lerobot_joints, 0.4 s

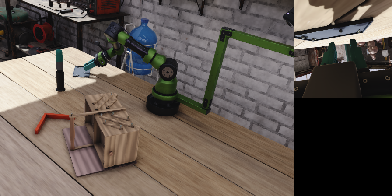R joints 61 63 -56 103 91 96 23, 49 -541 45, 60 -56 -57, 68 73 0, 29. Camera 1016 626 708, -71 -51 -49, -63 77 12
{"j1.pos": 60.6, "j2.pos": 63.1, "j3.pos": -55.9, "j4.pos": 103.2, "j5.pos": 90.9, "j6.pos": 96.1, "j7.pos": 23.3, "grip.pos": 31}

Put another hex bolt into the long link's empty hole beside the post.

{"j1.pos": 61.6, "j2.pos": 65.9, "j3.pos": -55.9, "j4.pos": 104.3, "j5.pos": 93.5, "j6.pos": 104.6, "j7.pos": 16.8, "grip.pos": 31}
